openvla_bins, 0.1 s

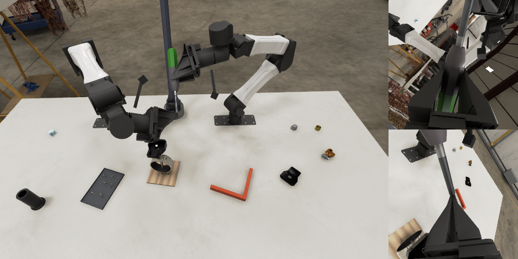R -64 -48 648, 87 11 49, 50 -16 -85, 1. L -65 -166 670, -96 28 -1, -3 -13 -99, 30. Camera 717, -3 -66 -75

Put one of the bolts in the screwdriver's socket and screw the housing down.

128 128 128 127 128 128 1 128 128 128 128 128 128 69
